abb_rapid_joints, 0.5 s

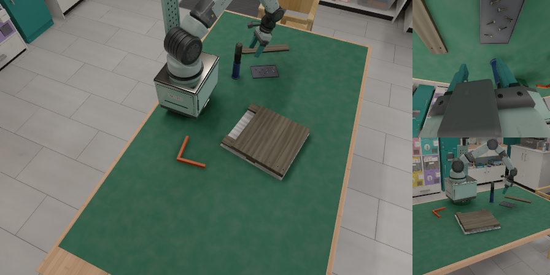R joints -69 54 -10 92 18 53 8, 199 391 112, -24 -20 -95, 65 -76 0, 66. Camera 463 -848 1108, -23 51 -83, 91 41 0
MoveAbsJ [-68.6,53.6,-10.2,92.2,17.8,53.3,7.8], vmax, fine, tool0;
g_MoveTo 66.0;

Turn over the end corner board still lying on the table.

MoveAbsJ [-75.7,62.1,-10.2,75.6,22.0,57.0,23.8], vmax, fine, tool0;
